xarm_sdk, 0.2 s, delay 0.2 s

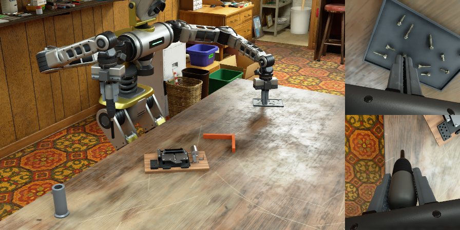R 235 -486 270, 0 0 -100, 96 26 0, 33. L 490 374 15, 2 -3 -100, 78 62 0, 2. Base. Camera 1278 -1694 853, -50 78 -38, 84 53 -2
right.set_servo_cartesian([234.7, -486.2, 269.5, 179.9, 0.1, 105.2])
right.set_gripper_position(253)
left.set_servo_cartesian([490.3, 374.2, 15.4, 179.9, 2.0, 128.5])
left.set_gripper_position(15)
base.move(0.0, 0.0, 0.0)

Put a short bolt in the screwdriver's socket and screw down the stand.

right.set_servo_cartesian([238.0, -478.8, 271.6, 179.9, 0.1, 106.0])
right.set_gripper_position(0)
left.set_servo_cartesian([490.3, 374.3, 17.4, 179.9, 2.1, 128.5])
left.set_gripper_position(0)
